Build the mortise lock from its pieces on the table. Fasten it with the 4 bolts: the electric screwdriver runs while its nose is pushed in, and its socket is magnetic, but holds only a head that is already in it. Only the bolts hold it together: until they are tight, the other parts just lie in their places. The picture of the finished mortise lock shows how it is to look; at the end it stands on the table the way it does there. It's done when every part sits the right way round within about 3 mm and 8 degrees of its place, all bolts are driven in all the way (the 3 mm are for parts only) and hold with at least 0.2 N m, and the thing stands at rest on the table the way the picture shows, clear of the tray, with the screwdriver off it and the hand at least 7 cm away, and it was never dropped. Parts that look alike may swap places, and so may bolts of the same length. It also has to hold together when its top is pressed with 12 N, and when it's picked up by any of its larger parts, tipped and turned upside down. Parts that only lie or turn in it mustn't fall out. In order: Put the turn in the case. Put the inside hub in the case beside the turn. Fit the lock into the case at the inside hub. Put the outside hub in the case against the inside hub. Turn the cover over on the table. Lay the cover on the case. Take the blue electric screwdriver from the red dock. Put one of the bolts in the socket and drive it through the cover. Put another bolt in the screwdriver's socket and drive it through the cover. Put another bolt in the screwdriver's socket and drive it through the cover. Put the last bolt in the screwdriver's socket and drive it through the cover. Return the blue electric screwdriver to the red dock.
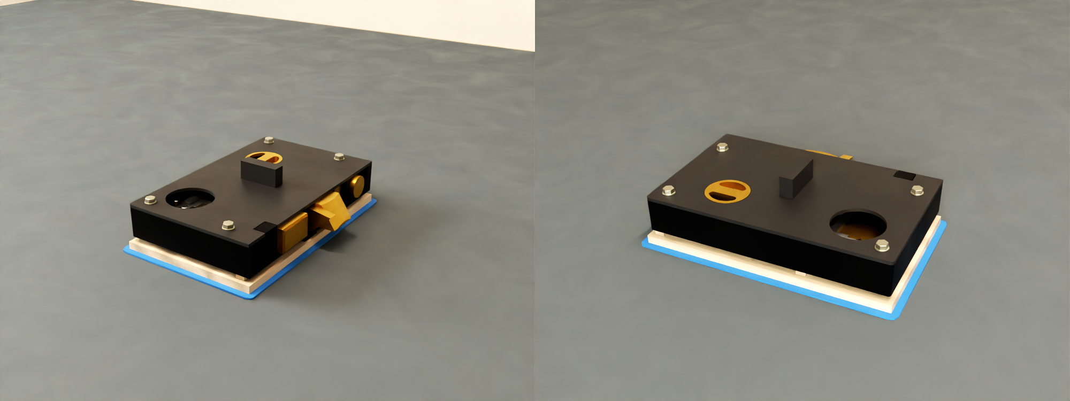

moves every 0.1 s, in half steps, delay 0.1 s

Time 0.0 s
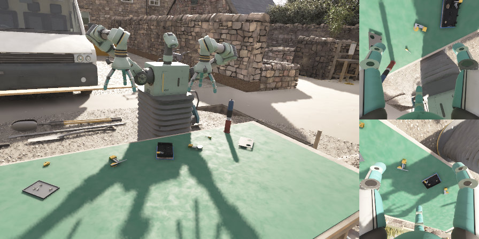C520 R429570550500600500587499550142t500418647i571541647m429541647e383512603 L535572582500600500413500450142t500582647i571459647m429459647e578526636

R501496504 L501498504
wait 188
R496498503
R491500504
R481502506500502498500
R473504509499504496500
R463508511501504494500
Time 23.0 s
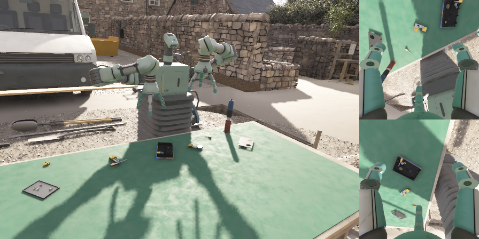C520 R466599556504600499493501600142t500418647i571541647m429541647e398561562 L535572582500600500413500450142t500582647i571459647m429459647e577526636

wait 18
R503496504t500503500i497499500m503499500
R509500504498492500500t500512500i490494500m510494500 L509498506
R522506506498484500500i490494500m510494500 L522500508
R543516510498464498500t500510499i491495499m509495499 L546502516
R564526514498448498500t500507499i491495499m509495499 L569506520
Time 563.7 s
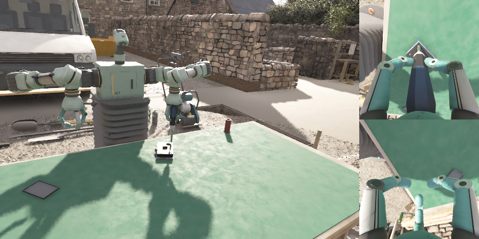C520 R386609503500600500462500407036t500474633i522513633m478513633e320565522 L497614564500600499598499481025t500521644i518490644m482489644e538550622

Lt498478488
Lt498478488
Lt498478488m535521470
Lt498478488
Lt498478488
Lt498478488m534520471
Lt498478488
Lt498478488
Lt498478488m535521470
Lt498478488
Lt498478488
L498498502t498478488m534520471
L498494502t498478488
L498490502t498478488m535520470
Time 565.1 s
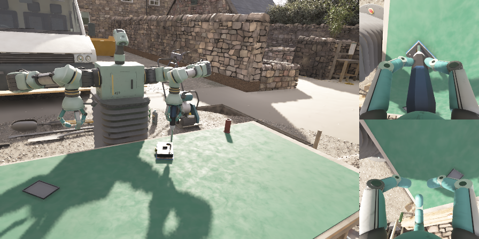C520 R386609503500600500462500407036t500474633i522513633m478513633e320565522 L497614564500600499598499481025t500521644i518490644m482489644e538550621

Lt498478488m535521470
L500490502t498478488
Lt498478488i469510479
Lt498478488
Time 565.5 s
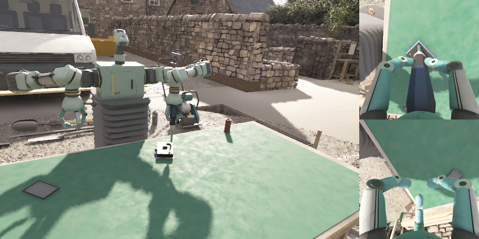C520 R386610503500600500462500407036t500474633i522513633m478513633e320565522 L497614564500600499598499481025t500521644i517490644m482489644e538550622

Lt498478488
Lt498478488
Lt498478488m535520471
Lt498478488
Lt498478488m535520470
Lt498478488
Lt498478488
Lt498478488
Lt498478488
Lt498478488
Lt498478488
L499498504t498478488
Lt498478488
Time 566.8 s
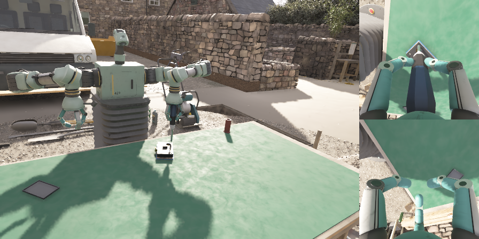C520 R386609503500600500462500407036t500474633i522513633m478513633e320565522 L497613564500600499598499481025t500521644i517490644m482489644e538550622

L498500502t498478488
L500500502t498478488
L500502502t498478488
L500502502t498478488
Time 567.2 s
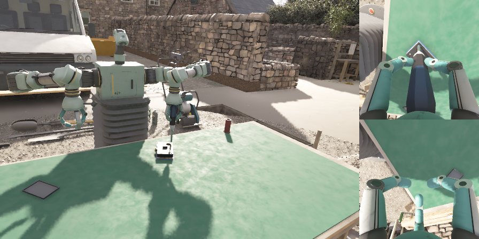C520 R386609503500600500462500407036t500474633i522513633m478513633e320565522 L497614564500600499598499481025t500521644i517490644m482489644e538550621

L498504502t498478488
L498506502t498478488
Lt498478488
Lt498478488
Lt498478488
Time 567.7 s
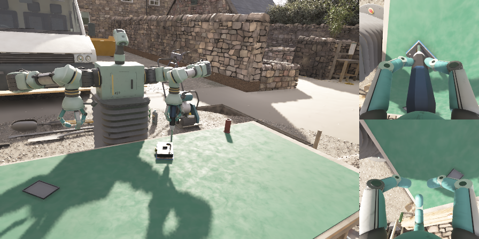C520 R386609503500600500462500407036t500474633i522513633m478513633e320565522 L496614564501600499598499481025t500521644i518490644m482489644e538550621

Lt498478488
L501498504t498478488m535520471
Lt498478488
Lt498478488
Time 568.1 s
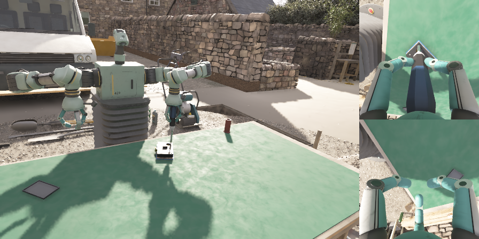C520 R386610503500600500462500407036t500474633i522513633m478513633e320565522 L496615564500600499598499481025t500521644i517490644m482489644e538551621

Lt498478488
Lt498478488
Lt498478488
Lt498478488
Lt498478488
L500498502t498478488
L500504502t498478488
L500510502t498478488
L500518502t498478488
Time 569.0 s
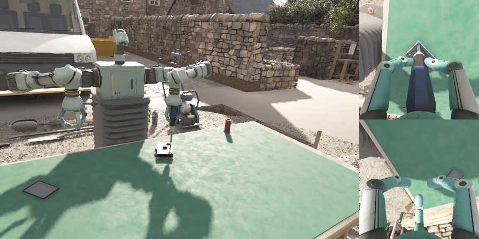C520 R386609503500600500462500407036t500474633i522513633m478513633e320565522 L496616564500600499598499481025t500521644i517490644m482489644e538551621

L500524502t498478488
L500526502502500500500t498478488
L501530504t500474485i468519475m532520475
L503532504
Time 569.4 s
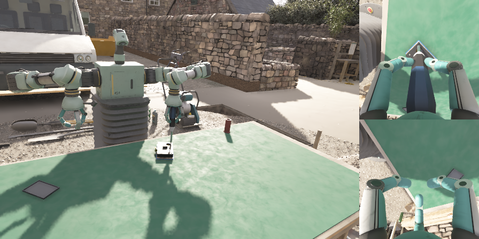C520 R386609504500600500462500407036t500474633i522513633m478513633e320565521 L496616564501600498598499481025t500521644i518490643m482489644e538552621

hold
Lm532520475
hold
hold
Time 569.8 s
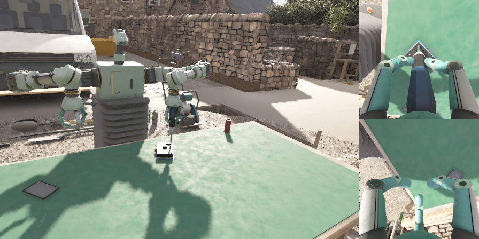C520 R386609503500600500462500407036t500474633i522513633m478513633e320565521 L496617563501600498598499481025t500521644i518492643m483488643e538552621

hold
hold
L503530506
hold
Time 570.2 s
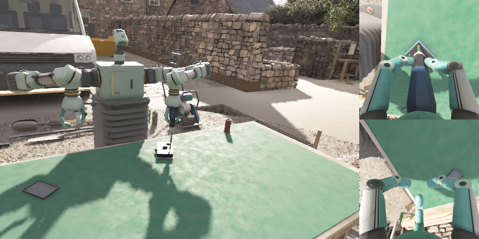C520 R386609503500600500462500407036t500474633i522513633m478513633e320565521 L496617563500600499598499481025t500521644i519492643m483488643e538552621

hold
hold
hold
hold
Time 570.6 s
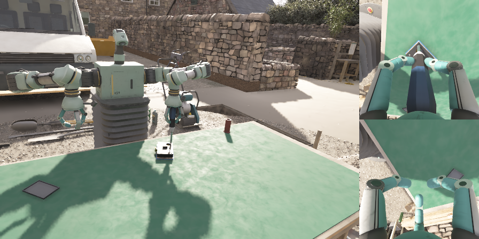C520 R386609503500600500462500407036t500474633i522513633m478513633e320565521 L496617563500600499598499481025t500521644i519492643m483488643e538552621

hold
hold
hold
hold
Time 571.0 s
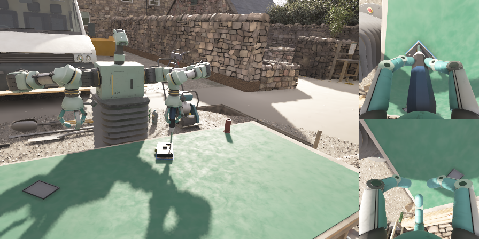C520 R386609503500600500462500407036t500474633i522513633m478513633e320565521 L496617563500600499598499481025t500521644i519492643m483488644e538552621

hold
hold
hold
hold
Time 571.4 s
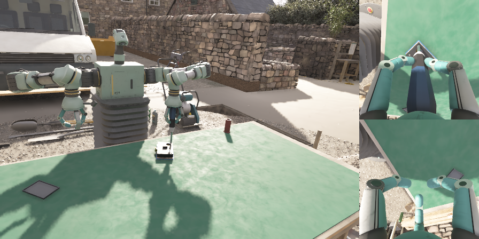C520 R386609503500600500462500407036t500474633i522513633m478513633e320565521 L496617563500600499598499481025t500521644i519493643m483488644e538553621

hold
hold
hold
hold
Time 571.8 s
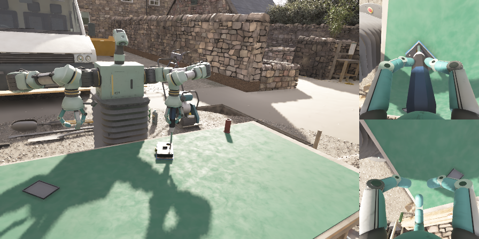C520 R386609504500600500462500407036t500474633i522513633m478513633e320565521 L496617564501600499598499482025t500521644i515490643m479491644e538552621

Li471519476
hold
hold
hold
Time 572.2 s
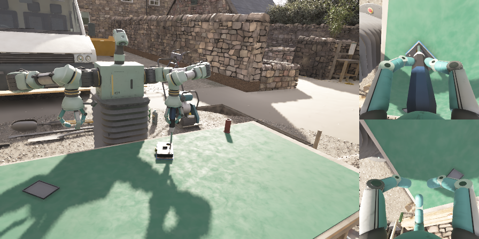C520 R386609503500600500462500407036t500474633i522513633m478513633e320565521 L496617563501600499598499481025t500521644i518492643m482488644e538552620

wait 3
L503522504
L503518504
L503512504
L503502504
L503496504
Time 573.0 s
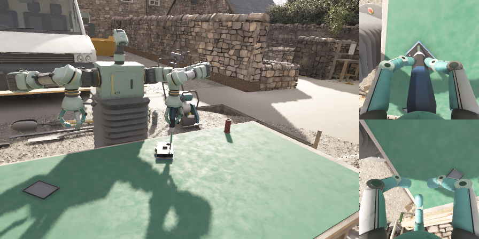C520 R386609503500600500462500407036t500474633i522513633m478513633e320565521 L496617563500600499598499481025t500521644i518492643m482488644e538552620

L501492504
L501490504
L501490504
L500490502
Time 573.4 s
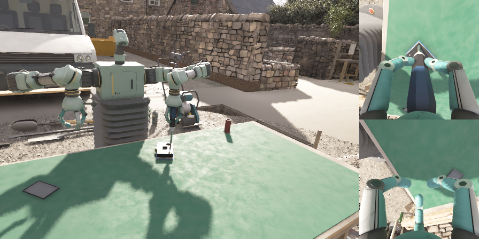C520 R386609503500600500462500407036t500474633i522513633m478513633e320565522 L496616564500600499598500481025t500521644i518492643m482488644e538552621

L500488502
L500480502i468516475
L499472504
L499464504
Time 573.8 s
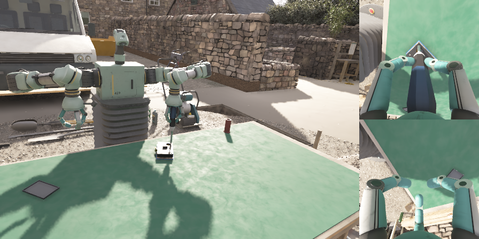C520 R386609503500600500462500407036t500474633i522513633m478513633e320565522 L497615563500600499598500481025t500521644i518492643m482488644e538550621

L498462502
L500462500
L500468502
L499478504
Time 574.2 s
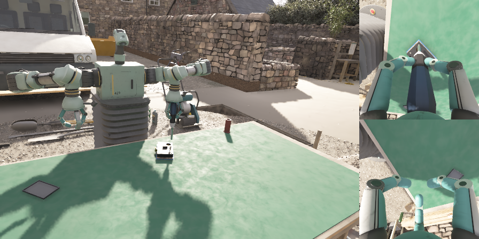C520 R386609503500600500462500407036t500474633i522513633m478513633e320565522 L497609563500600499598499481025t500521644i518492643m482488644e537547622

hold
hold
hold
L500496502
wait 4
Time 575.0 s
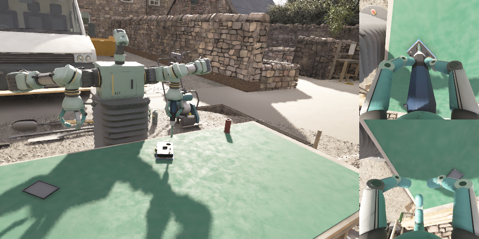C520 R386609503500600500462500407036t500474633i522513633m478513633e320565522 L496607564500600499598499481025t500521644i518492643m482488644e537546622

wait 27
Lt500475485
hold
hold
hold
hold
hold
hold
hold
hold
hold
hold
hold
hold
hold
hold
hold
hold
hold
hold
hold
hold
hold
hold
hold
hold
Lm533520474
hold
hold
hold
L498492502
L498486502
L500472502
L500458502
L505440505
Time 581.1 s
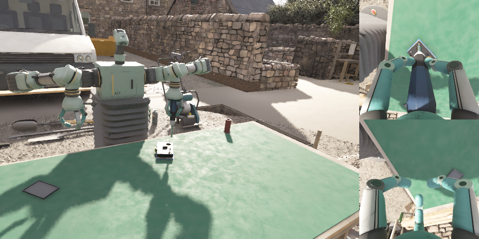C520 R386609503500600500462500407036t500474633i522513633m478513633e320565522 L496605564500600499598499481025t500521644i518492643m482488644e537545622

L508424509
L517408515500498500500
L524398522500496500500
L531390527500494500500
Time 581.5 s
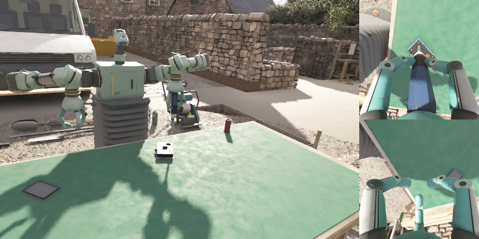C520 R386610503500600500462500407036t500474633i522513633m478513633e320565522 L498593565500600499598500482025t500521644i518493643m482488644e535537626

L536386530500494500500
L540386531500494500500
L545392534500494500500
L554410541500492500500
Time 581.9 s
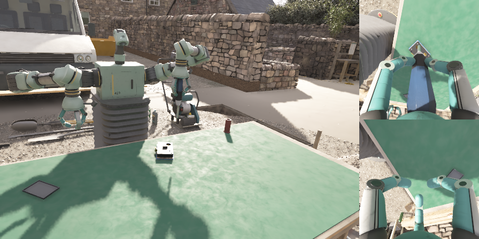C520 R386609503500600500462500407036t500474633i522513633m478513633e320565522 L505574570500600499599500485025t500521644i518493643m482488644e533527635

L565432551500490498500
L577458561500488498500
L588476569500486498500m532521474
L595490574500486500500
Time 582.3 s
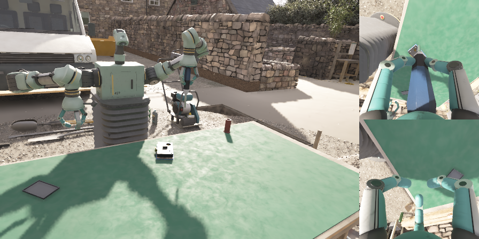C520 R386609503500600500462500407036t500474633i522513633m478513633e320565522 L516563578500600499600500491025t500521644i518493643m482488644e533524646

L600494575500486500500
L598496577500486500500
L598496577500486498500
L598494577500484498500
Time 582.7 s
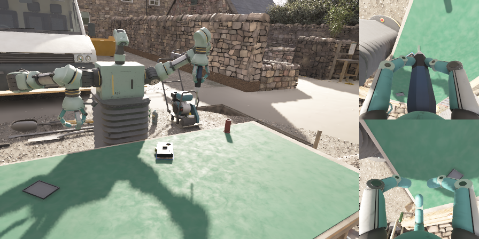C520 R387609503500600500462500407036t500474633i522513633m478513633e320565522 L533563591500600499600500500025t500521644i518493643m482488644e536528660

L598494577502484498500i467515474
L598494575502484500500
L598496575502486500500
L598496575500486498500
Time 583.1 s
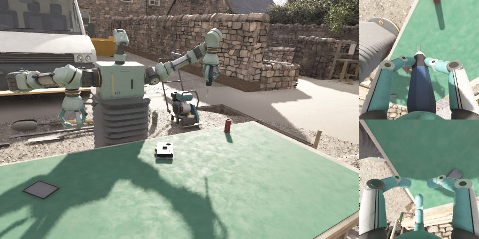C520 R387609503500600500462500407036t500474633i522513633m478513633e320565522 L551562604500600499600500509025t500521644i518493643m482488644e536530670

L598494575502486498500e502516524
L595494574502486498500
L595496572502484498500
L588506569500486498500
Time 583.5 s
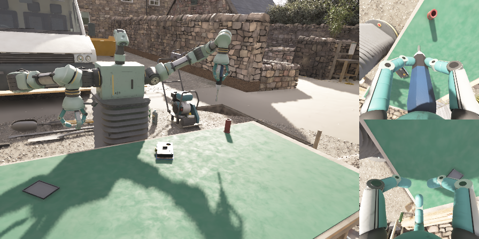C520 R387609503500600500462500407036t500474633i522513633m478513633e320565522 L568563617500600499598501518025t500521644i518493643m482488644e536533675

L582518566500486498500i467514475e509520504
L570540558502490498500
L560564548502490498500
L550586539502492498500
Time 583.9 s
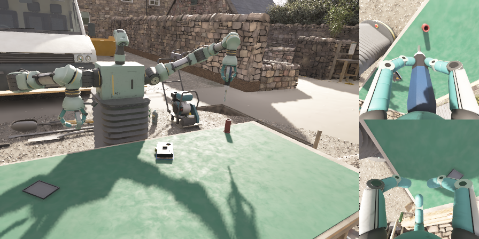C520 R387609503500600500462500407036t500474633i522513633m478513633e320565522 L582568628500600499597500525025t500521644i518493643m482488644e538538677

L543598535500492500500
L536598530500494500500
L531588527
R496498501 L522566520500496498500m532522474
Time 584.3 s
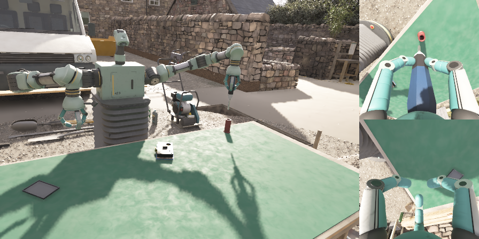C520 R387609503500600500462500407036t500474633i522513633m478513633e320565522 L590585634500600499596500530025t500521644i518493643m482488644e541550681

L515542515
L506520509
hold
hold
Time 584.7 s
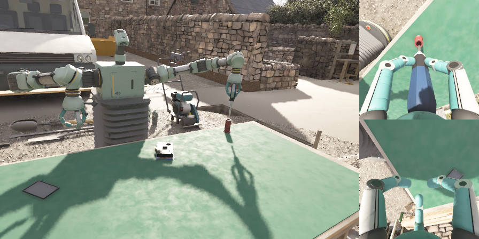C520 R387609503500600500462500407036t500474633i522513633m478513633e320565522 L594594637500600499595500531025t500521644i517493643m482488644e542554683

hold
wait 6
Li467513475
hold
hold
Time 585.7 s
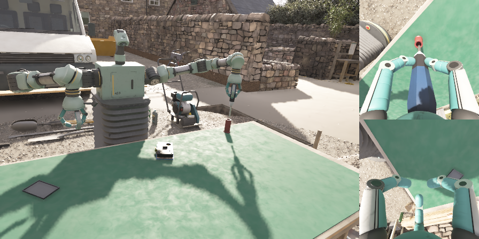C520 R387609503500600500462500407036t500474633i522513633m478513633e320565522 L594594637501600499595500531025t500521644i517493643m482489644e542554683

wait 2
L496494501
L496498501
L496506503
L497518505
